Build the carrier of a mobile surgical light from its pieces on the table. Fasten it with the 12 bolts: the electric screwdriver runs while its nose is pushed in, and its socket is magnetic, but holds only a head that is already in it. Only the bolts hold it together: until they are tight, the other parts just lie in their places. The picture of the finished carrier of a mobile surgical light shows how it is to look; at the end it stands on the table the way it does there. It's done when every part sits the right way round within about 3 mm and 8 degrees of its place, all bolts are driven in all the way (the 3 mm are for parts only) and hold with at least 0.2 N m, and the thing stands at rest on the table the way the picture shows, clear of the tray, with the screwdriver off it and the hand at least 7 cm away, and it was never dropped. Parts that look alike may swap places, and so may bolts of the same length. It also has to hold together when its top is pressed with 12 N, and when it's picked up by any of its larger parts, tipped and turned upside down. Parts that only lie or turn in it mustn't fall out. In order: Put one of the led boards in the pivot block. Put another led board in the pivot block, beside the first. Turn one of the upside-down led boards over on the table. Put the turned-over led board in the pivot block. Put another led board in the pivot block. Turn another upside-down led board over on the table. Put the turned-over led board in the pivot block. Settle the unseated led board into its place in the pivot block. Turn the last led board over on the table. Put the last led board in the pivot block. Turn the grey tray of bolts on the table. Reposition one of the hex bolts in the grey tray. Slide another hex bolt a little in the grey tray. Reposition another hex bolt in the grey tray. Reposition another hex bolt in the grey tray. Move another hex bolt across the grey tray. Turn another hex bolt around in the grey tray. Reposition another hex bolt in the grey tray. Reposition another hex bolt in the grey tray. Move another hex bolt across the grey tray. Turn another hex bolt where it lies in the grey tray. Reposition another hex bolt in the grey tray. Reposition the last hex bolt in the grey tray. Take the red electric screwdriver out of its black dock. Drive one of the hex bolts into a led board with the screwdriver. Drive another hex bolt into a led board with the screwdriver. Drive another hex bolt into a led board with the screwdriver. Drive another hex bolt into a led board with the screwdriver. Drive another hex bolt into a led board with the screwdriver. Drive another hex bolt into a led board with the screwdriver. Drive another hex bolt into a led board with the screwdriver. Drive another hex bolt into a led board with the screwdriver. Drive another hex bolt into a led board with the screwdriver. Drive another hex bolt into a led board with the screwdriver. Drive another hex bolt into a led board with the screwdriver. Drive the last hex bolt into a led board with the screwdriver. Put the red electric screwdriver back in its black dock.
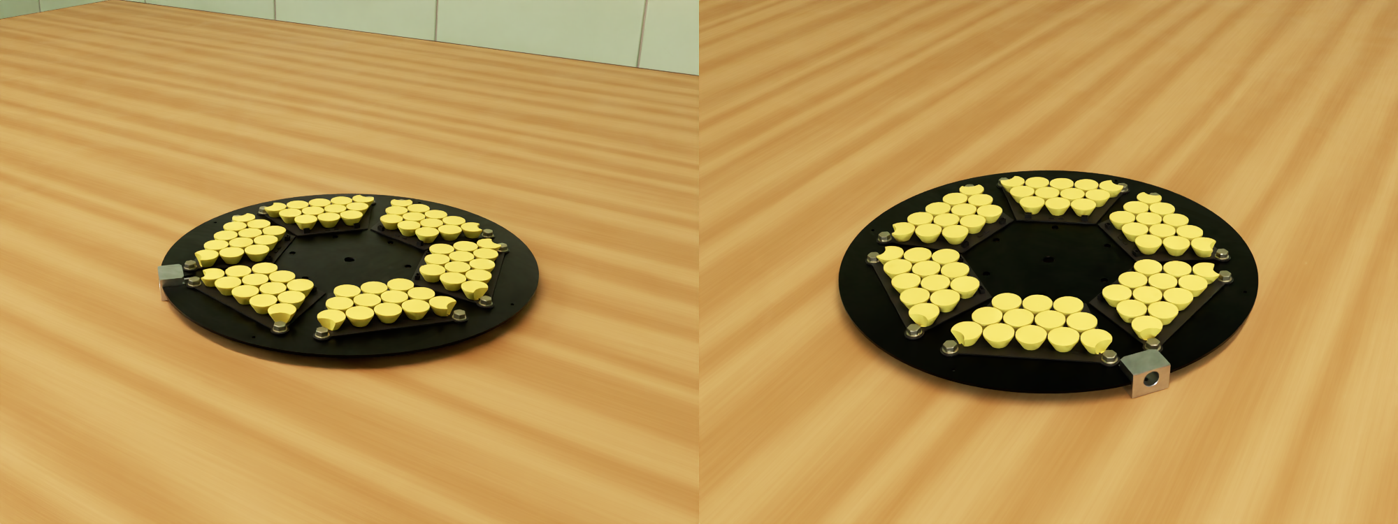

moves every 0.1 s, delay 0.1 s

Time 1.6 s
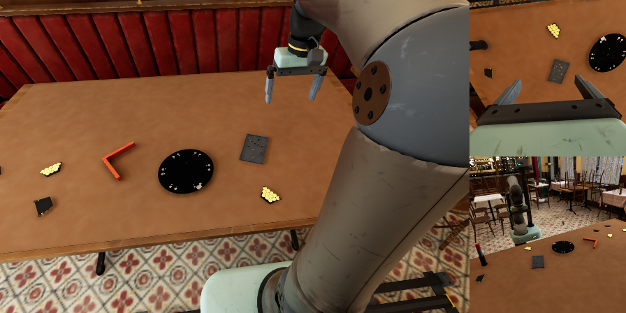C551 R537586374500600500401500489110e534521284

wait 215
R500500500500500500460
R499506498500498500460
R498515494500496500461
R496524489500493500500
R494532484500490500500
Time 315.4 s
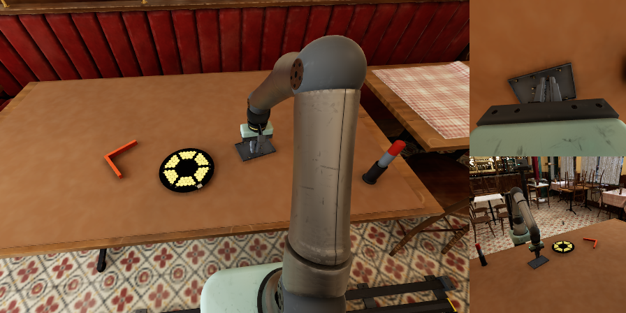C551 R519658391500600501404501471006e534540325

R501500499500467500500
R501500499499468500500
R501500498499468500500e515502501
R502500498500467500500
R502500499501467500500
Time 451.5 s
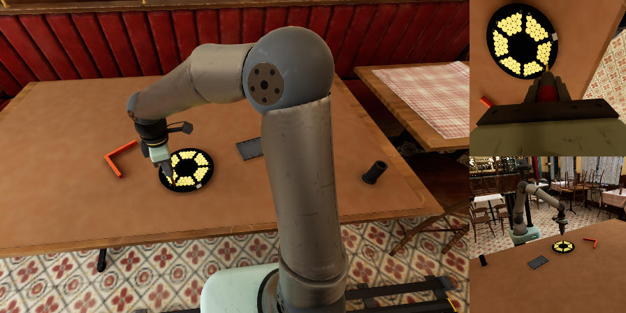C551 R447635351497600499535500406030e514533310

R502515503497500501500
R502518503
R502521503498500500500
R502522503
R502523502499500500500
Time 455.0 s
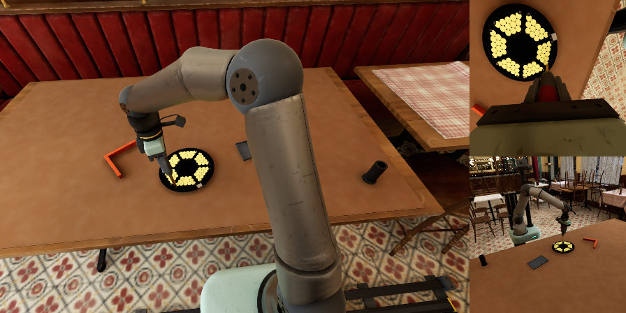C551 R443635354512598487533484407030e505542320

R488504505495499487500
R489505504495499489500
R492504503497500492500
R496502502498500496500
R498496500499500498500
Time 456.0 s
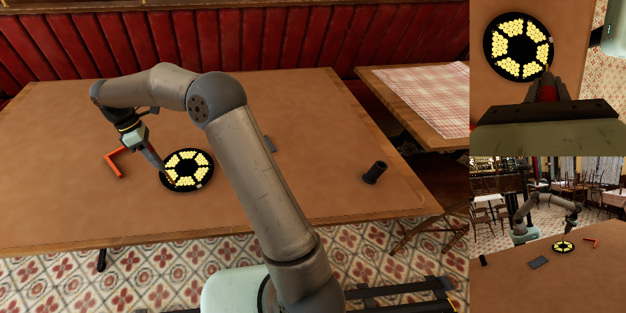C551 R438631357533592479529469409030e493553325

hold
hold
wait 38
R500499500
R501492501
R505486503501500499500
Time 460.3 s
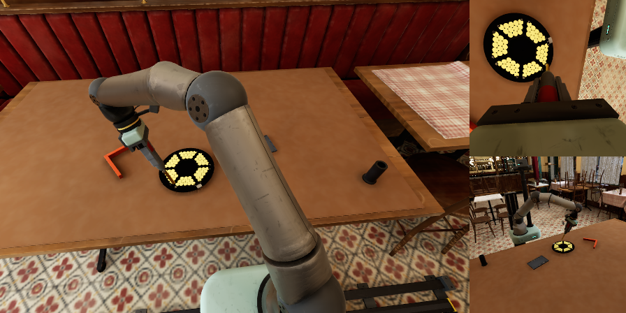C551 R438631357533592479529469410030e493553325

R516489509504502495500
R527497515507503490500
R531502519509504487500
R532505520509504486500
R533507521508504486500
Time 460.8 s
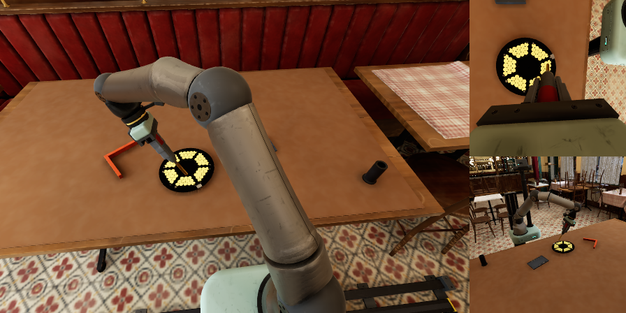C551 R449628364546588487520476405030e494551324

R534506522508504486500
R533506523508505486500
R533508524507505486500
R534510524506504485500
R534510524506504485500
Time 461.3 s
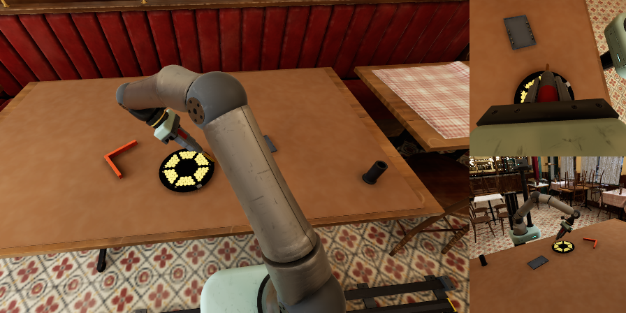C551 R468633376567574493506486401030e492556327

R535510525506504485500
R537510527505504485500
R538510527504504485500
R537510528504504485500
R536513527504504485500
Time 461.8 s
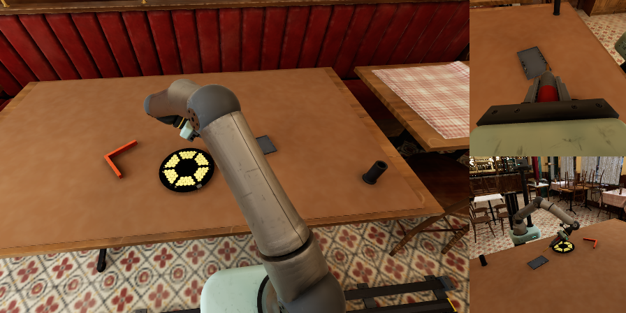C551 R488639391585552493495495400030e490568336

R534516525503504485500
R522518517502502490500
R509519507501501496500
R502512501
hold
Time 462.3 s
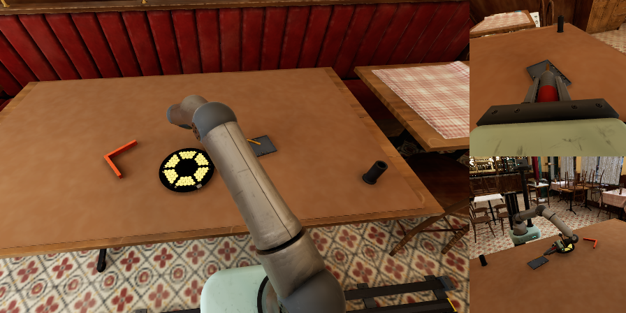C551 R501649400593537490489501401030e488581342

hold
hold
R500500500
hold
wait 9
R505500496
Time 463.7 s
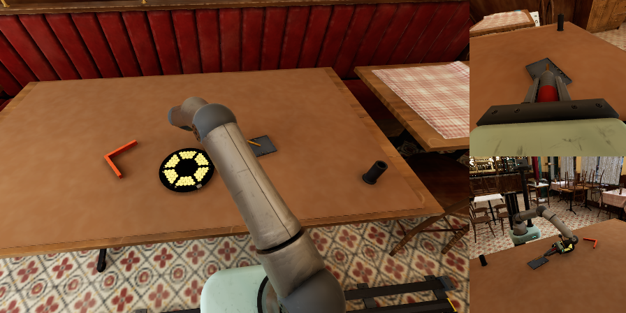C551 R501649400592537490489501401030e489580342

R511502490
R512506489
R509510492
R508508497
R510503502e507500504
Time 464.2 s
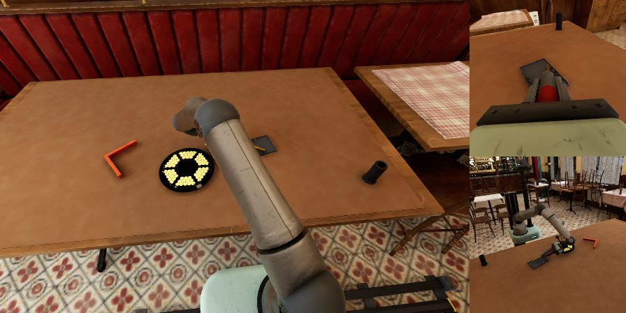C551 R506652396592537490489501401030e491577341

R511501504
R512500504
R512500503
R512500503
R507500500500497500500
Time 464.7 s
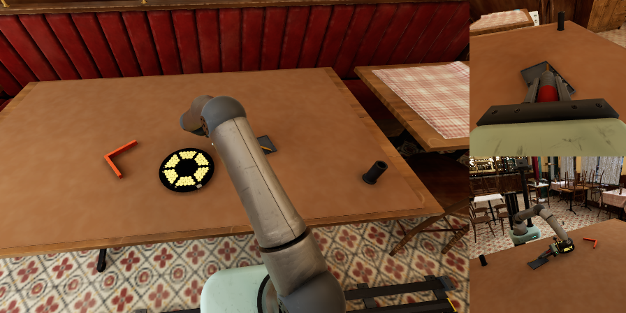C551 R513653398592537490489501401030e494576343

R500501495500494500500
R497502491500492500500
R498503490500491500500
R499503492500494501500
R500502497
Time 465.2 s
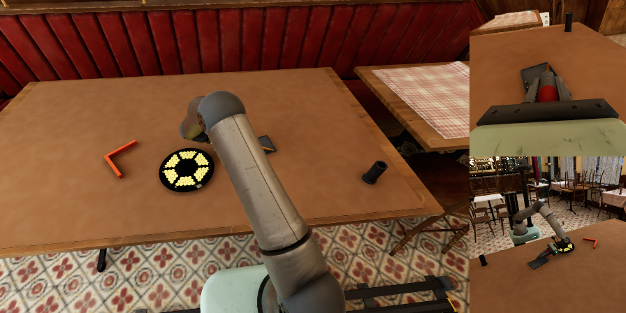C551 R513653395594535503503501400030e493570339

R503502500
R506501501
R507502501
R507503501
R506504500
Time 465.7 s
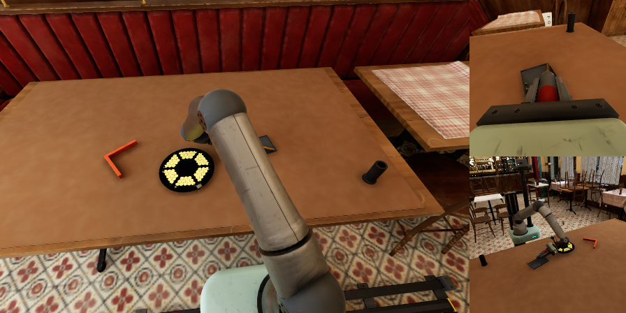C551 R515654395594535504504501400030e494570339

R507504500
R507504500
hold
hold
hold
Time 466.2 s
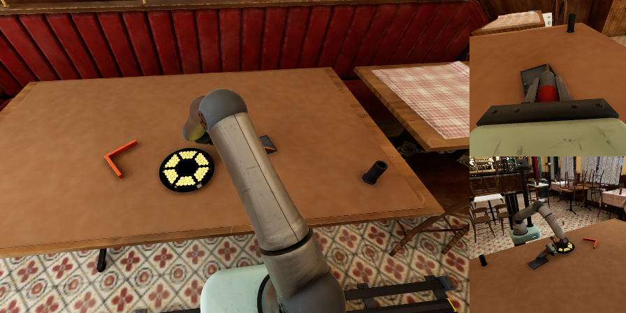C551 R516654396594535504504501400030e494570339

hold
R504503499
R502501499
R498499499
R496497499
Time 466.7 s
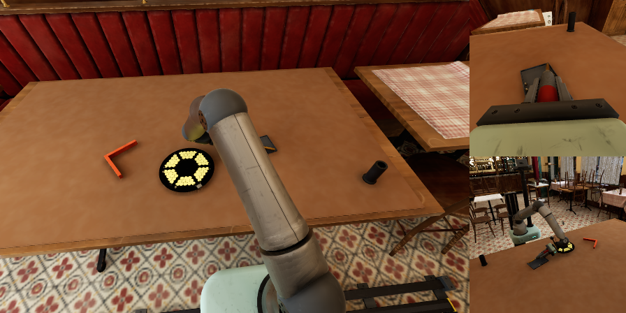C551 R515654395593536504504501400030e494569339

R493495500
R487491502
R482489504500500500500
R480491504
R482493505
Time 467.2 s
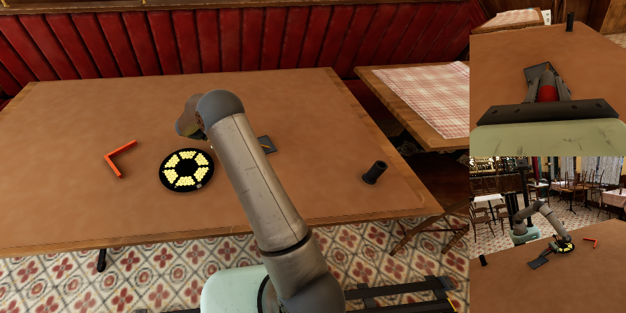C551 R507650396593537503503501400030e492570338

R488496504
R495499501
hold
hold
hold
hold
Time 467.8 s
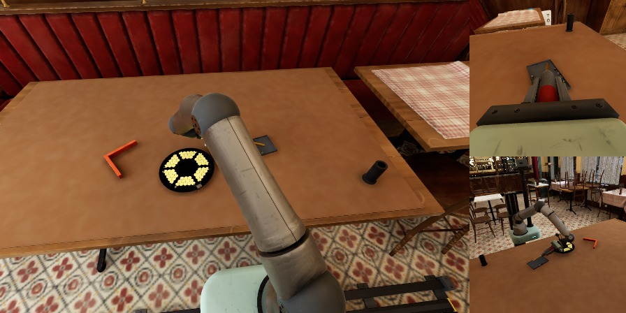C551 R504649397593537503503501400030e490571338

hold
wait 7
R500497500
R500489500
R498481499500499502500
R490477493500498508500
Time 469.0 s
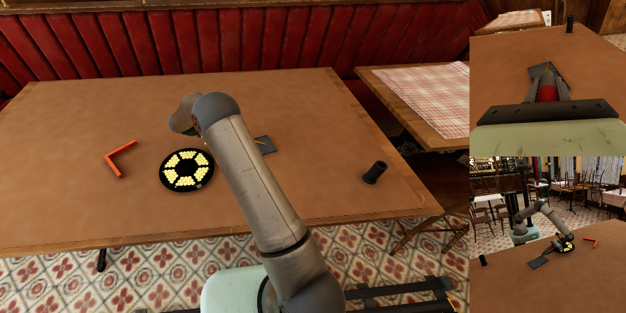C551 R504645397592538503503501400030e491568336

R483476486499496514500
R481480484499495516500
R482484484499496517500
R482487484498496517500
R484487484497495518500
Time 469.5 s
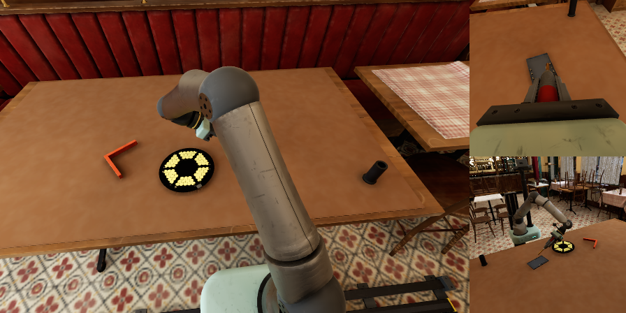C551 R494635389576564509511501401030e499549326

R485487485497495518500
R485487485497496517500
R485489486497496517500
R486491487497495517500
R487491487496495517500
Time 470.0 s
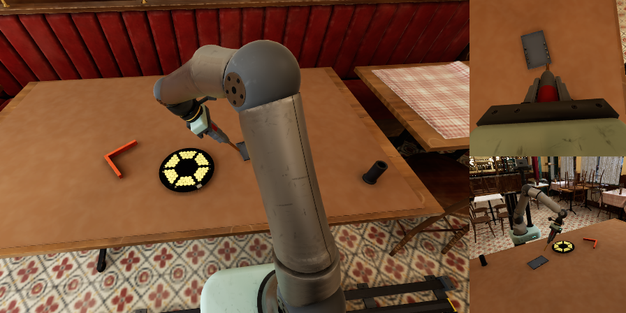C551 R486628381549586511521501402030e511537315

R486492487496495517500
R487493488495496517500
R488494489495496517500
R488495490495495518500
R489497490495495517500
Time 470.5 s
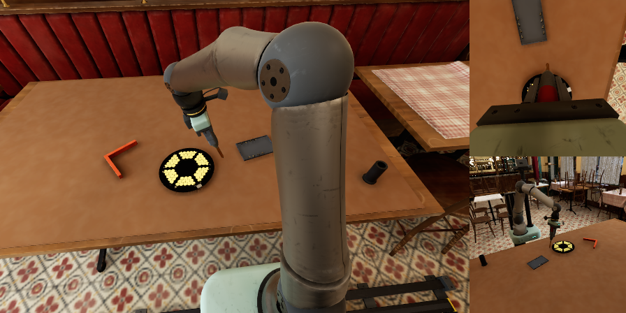C551 R479625374517598506529501404030e521530308

R489502491494495516500
R490508493494496515500
R495513496497498509500
R499516499
R500510500
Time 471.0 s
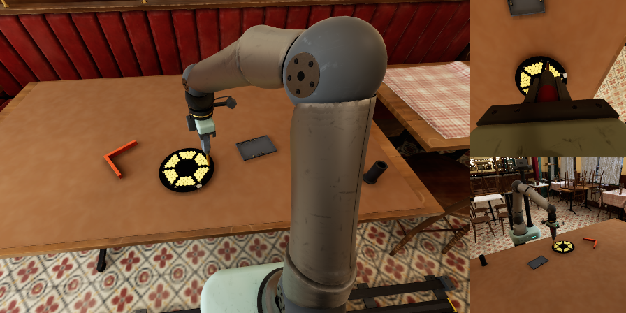C551 R475630371496600499535501406030e526530309

R500503500
hold
hold
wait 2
R501502500
R500505500
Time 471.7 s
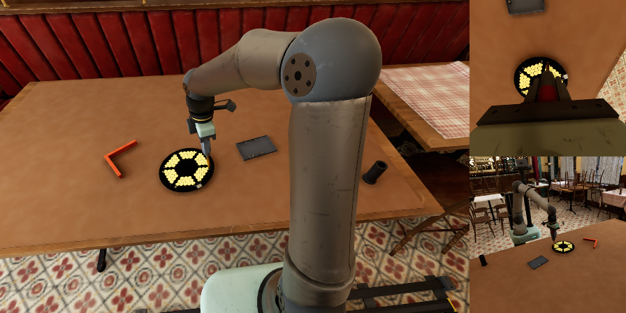C551 R475631371496600499535500406030e525530309

R500505500
R500503500
R500502500
R500502500
R500502500
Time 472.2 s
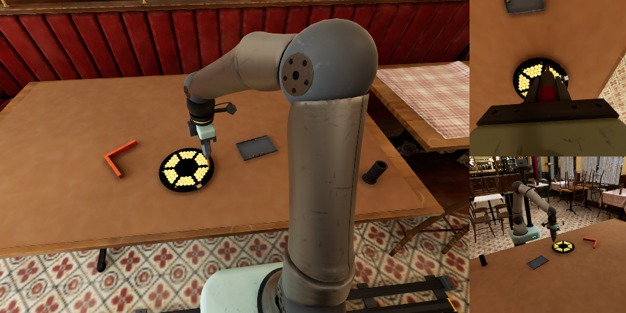C551 R475634371496600499535500406030e525531310

hold
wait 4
R501500499
hold
R500504500
R500507500
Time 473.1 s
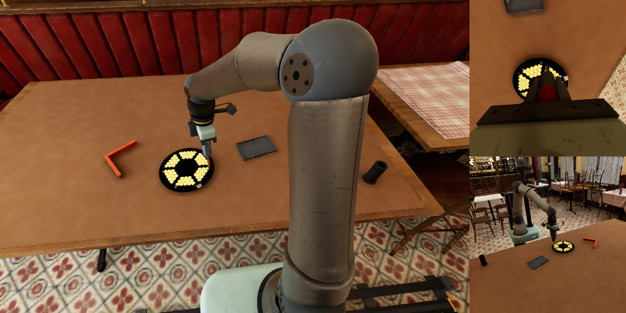C551 R476634371496600499535501406030e525531310

hold
R500504500
hold
R501504500
R500504501
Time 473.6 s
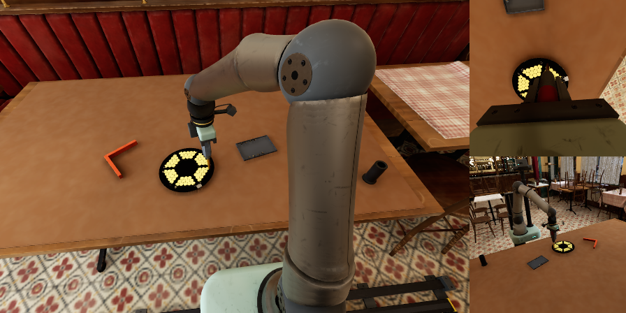C551 R476635371496600499535500406030e525531311

hold
hold
hold
hold
R500503500
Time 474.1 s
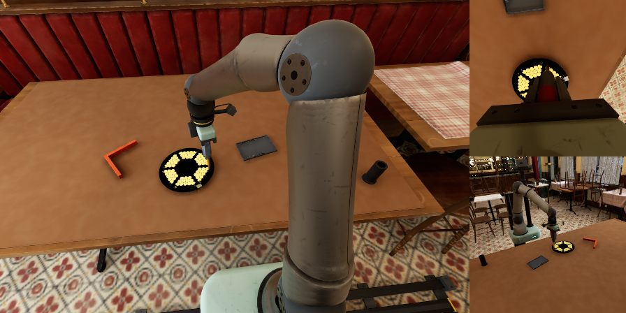C551 R475635371497600499535500406030e525531311

R500500500
R500498500
R500499500
R500500500
hold
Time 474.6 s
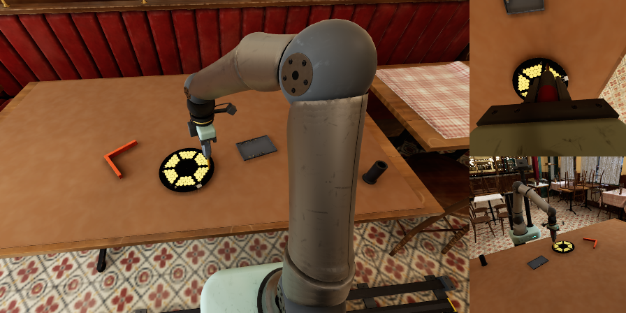C551 R476634371496600499535500406030e525531310

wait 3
R500504500
R499509500500500499500
R497512500500500497500
R496513500500500497500
R497515500500500498500
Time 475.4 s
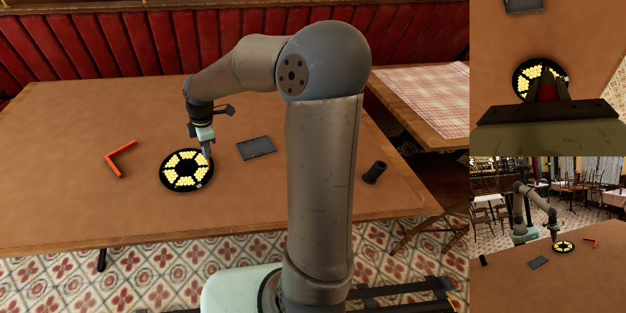C551 R475635371500600499535499406030e523532312

R498517500500500499500
hold
hold
hold
hold
